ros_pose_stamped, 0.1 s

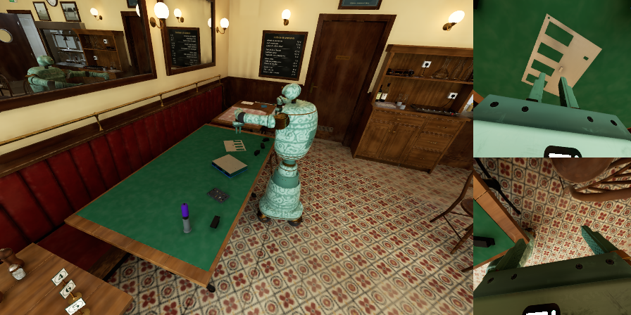R 437 -569 190, 0 0 -100, 0 -100 0, 110. L 562 86 163, -1 0 -100, 48 87 -1, 28. Base. Camera -513 1632 996, 49 -70 -52, -80 -59 4
right_pose: {position: {x: 0.4368, y: -0.5689, z: 0.1901}, orientation: {x: -1.000, y: 0.000, z: 0.001, w: 0.002}}
right_gripper: {position: 0.1100}
left_pose: {position: {x: 0.5621, y: 0.0855, z: 0.1635}, orientation: {x: -0.250, y: -0.968, z: 0.003, w: 0.006}}
left_gripper: {position: 0.0277}
base: {forward: 0.0000, left: 0.0000, turn_left: 0.000}

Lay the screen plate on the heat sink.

right_pose: {position: {x: 0.4367, y: -0.5689, z: 0.1901}, orientation: {x: -1.000, y: 0.000, z: 0.001, w: 0.002}}
left_pose: {position: {x: 0.5884, y: 0.0969, z: 0.1282}, orientation: {x: -0.309, y: -0.951, z: 0.002, w: 0.002}}
left_gripper: {position: 0.0307}
